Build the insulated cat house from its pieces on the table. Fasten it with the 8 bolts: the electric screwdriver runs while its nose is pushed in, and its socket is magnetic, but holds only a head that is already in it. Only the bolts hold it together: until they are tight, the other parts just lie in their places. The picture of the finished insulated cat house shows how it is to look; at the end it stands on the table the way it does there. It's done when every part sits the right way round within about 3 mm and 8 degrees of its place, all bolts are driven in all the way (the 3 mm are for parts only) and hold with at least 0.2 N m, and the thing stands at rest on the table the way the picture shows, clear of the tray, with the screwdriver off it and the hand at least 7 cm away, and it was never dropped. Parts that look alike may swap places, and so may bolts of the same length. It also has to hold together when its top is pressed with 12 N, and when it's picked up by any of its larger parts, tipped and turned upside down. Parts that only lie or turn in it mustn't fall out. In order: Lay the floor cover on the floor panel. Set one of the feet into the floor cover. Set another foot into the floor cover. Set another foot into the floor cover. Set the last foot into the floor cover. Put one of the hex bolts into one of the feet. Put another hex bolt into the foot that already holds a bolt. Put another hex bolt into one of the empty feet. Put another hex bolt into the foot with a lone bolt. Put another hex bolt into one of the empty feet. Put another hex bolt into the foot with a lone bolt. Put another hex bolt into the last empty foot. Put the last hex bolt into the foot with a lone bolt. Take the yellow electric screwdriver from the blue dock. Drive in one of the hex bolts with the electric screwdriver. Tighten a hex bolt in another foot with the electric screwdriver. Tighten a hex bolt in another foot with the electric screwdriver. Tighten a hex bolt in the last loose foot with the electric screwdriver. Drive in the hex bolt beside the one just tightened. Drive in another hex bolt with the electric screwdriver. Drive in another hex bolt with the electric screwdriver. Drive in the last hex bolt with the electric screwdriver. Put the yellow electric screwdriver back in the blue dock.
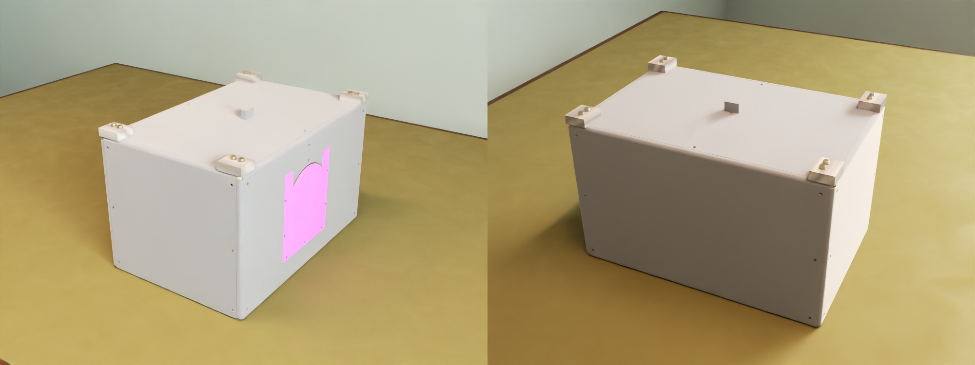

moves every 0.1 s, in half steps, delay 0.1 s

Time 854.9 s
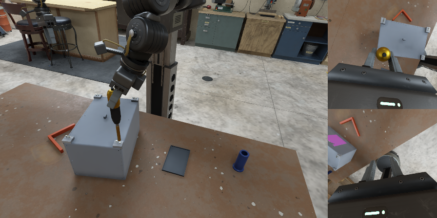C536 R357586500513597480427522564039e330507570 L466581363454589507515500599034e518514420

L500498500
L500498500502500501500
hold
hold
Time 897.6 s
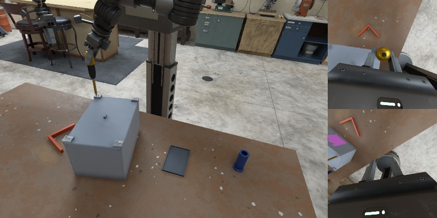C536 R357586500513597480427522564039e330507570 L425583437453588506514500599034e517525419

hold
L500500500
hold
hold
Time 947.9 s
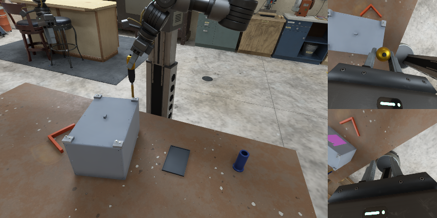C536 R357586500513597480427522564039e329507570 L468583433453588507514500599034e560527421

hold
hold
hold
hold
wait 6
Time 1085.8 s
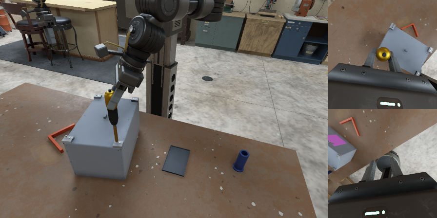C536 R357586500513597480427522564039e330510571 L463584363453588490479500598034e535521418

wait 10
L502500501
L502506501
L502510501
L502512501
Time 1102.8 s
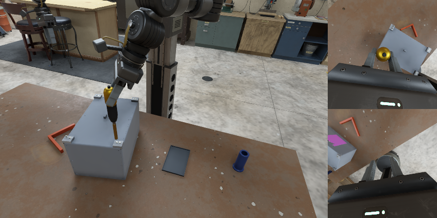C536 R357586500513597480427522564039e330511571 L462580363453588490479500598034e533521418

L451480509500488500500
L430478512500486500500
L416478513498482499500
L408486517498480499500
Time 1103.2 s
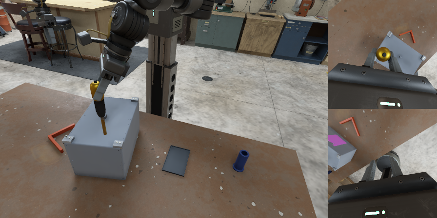C536 R358586500513597480427522564039e330511571 L449577365455588485469500595034e523519419

L405494517500478500500
L405508517500478500500
L409516515499478502500
L422520513499482502500
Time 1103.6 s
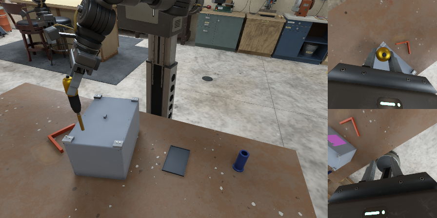C536 R357586500513597480427522564039e330511571 L430578368458588478454500589034e504520423

L437518510499486502500
L458512507499490502500
L473506504499494502500
hold
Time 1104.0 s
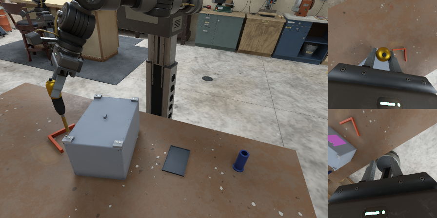C536 R357586500513597480427522564039e330511571 L419581370459588474447500585034e493522428

hold
hold
hold
hold
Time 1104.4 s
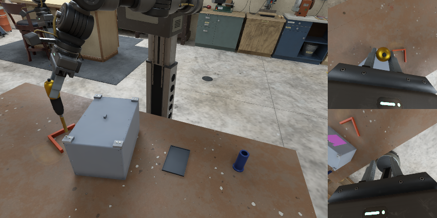C536 R357586500513597480427522564039e330511571 L419581370459588474447500585034e493522428

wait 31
L501498498
L501498496
L502498491
L502498491500498500500
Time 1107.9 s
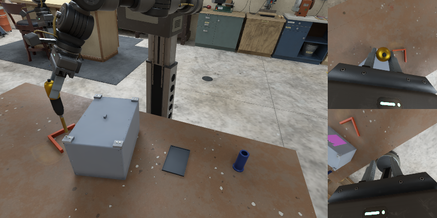C536 R357586500513597480427522564039e330511571 L419581369459588475448500585034e491521429

L502500491
L502500491
L501502493
L501502496
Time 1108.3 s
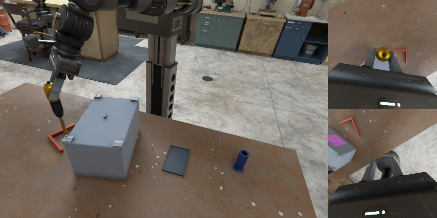C536 R357586500513597480427522564039e330511571 L420582367459588474447500585034e488521431

hold
hold
L500500500
hold
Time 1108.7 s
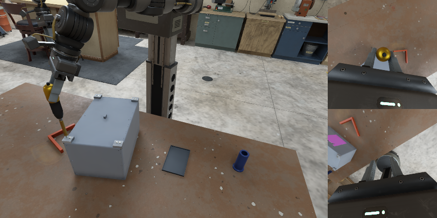C536 R357586500513597480427522564039e330511571 L420582367459588474447500585034e487522431

L500500503
hold
L502500501
hold
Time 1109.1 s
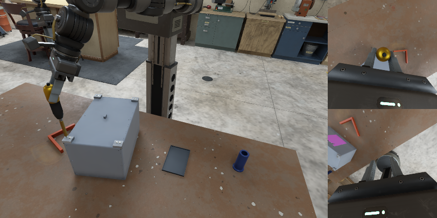C536 R357586500513597480427522564039e330511571 L420583367459588474447500585034e488522431

L500500500
hold
L502498501
L502498501
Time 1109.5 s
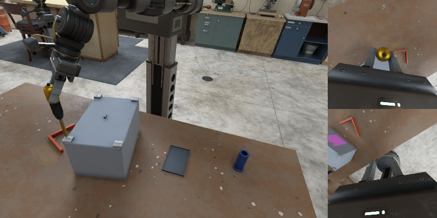C536 R357586500513597480427522564039e330511571 L420583367459588474447500585034e488522431

hold
L500498500
hold
hold
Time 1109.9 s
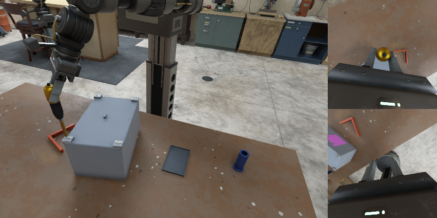C536 R357586500513597480427522564039e330511571 L420583367459588474447500585034e487522431

hold
hold
hold
hold
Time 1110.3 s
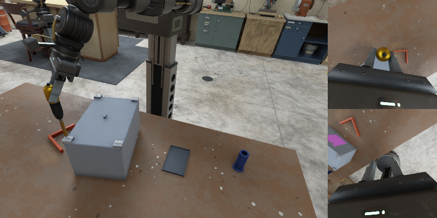C536 R357586500513597480427522564039e330511571 L420583367459588474447500585034e487522431

hold
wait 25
L502498501500490500500
L503500500500474500500
L501500498500464500500
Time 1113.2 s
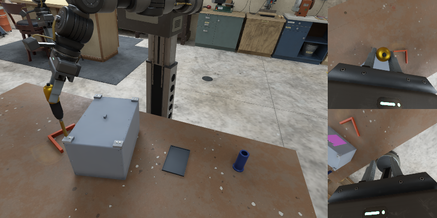C536 R357586500513597480427522564039e330511571 L420583367461588472443500582034e489522430

L501500498500462500500
L500500500500462500500
L500500500500462500500
L500500500500484500500
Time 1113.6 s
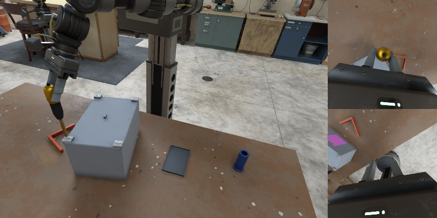C536 R357586500513597480427522564039e330511571 L420583366470588463422500563034e487523431

L500500500500514500500
L502500501500534500500
L502500501502538501500
L502500501502538501500
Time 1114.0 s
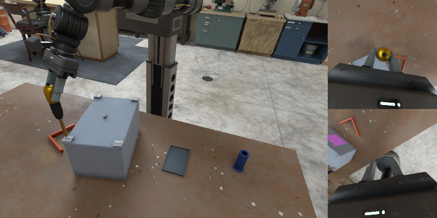C536 R357586500513597480427523564039e330511571 L420583367466588466429500571034e489523430

L499500502500538500500
L499500502498528499500
hold
hold
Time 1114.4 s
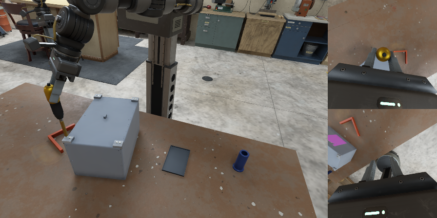C536 R357586500513597480427522564039e330511571 L420583367459588474447500585034e487522431

L500500500500500500500
hold
L500500500
hold
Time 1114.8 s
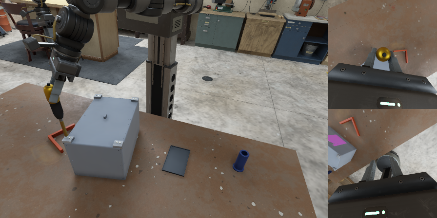C536 R358586500513597480427522564039e330511571 L420583367459588474447500585034e487522431

hold
hold
hold
hold
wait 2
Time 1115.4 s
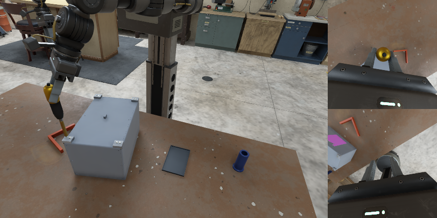C536 R357586500513597480427522564039e330511571 L420583367459588474447500585034e487522431

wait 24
L500498500
L500496500
hold
L501494498
L503496500
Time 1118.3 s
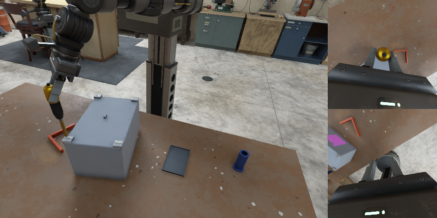C536 R357586500513597480427522564039e330511571 L420583367459588475447500585034e486522432

hold
L502500501
hold
L500500500
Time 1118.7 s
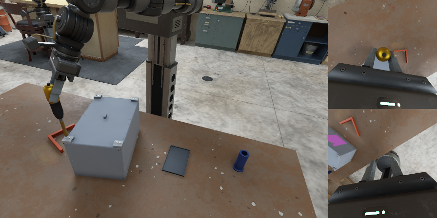C536 R357586500513597480427522564039e330511571 L420583367459588474447500585034e487522431

hold
L500500500
hold
L500502500
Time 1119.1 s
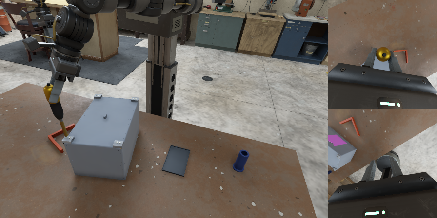C536 R357586500513597480427522564039e330511571 L420583366459588474447500585034e486522432

L502498501
hold
hold
L500498500
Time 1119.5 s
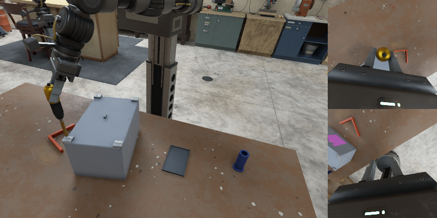C536 R357586500513597480427522564039e330511571 L420583367459588474447500585034e487522431

hold
hold
hold
hold
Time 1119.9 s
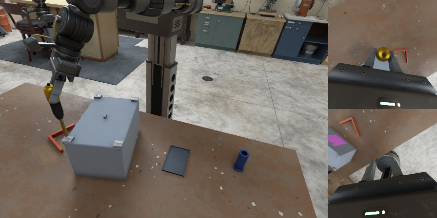C536 R357586500513597480427522564039e330511571 L420583366459588474447500585034e487522431

hold
hold
hold
hold
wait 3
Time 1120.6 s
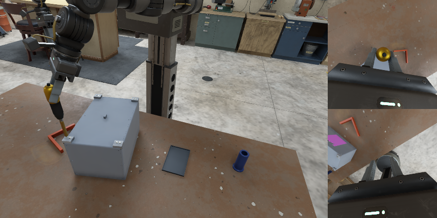C536 R357586500513597480427522564039e330511571 L420583367459588474447500585034e487522431

hold
hold
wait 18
L500500500500492500500
L500500500500478500500
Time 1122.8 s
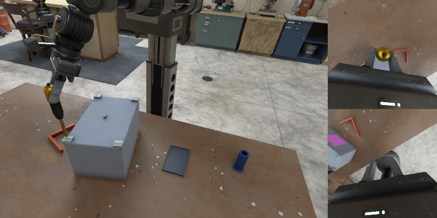C536 R357586500513597480427522564039e330511571 L420583366459588474447500585034e487522431

L501500498500466500500
L503500500500462500500
L503500500500460500500
L503500500500462500500
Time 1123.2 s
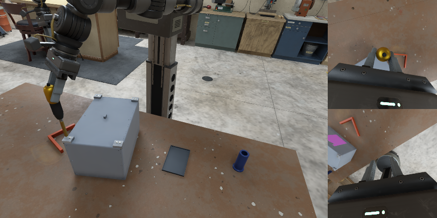C536 R357586500513597480427522564039e330511571 L420583366467588465428500569034e488523430

L500500500
L499500502500508500500
L499500502500530500500
L500502500500538500500
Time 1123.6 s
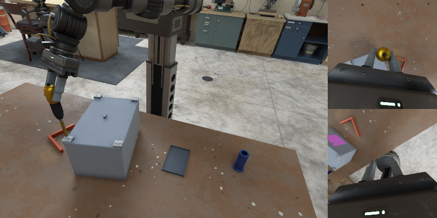C536 R357586500513597480427523564039e330511571 L420583366470588463423501564034e488523430

L500500500500540500500
L499502502500540500500
L499502502500530500500
L499500502500514500500
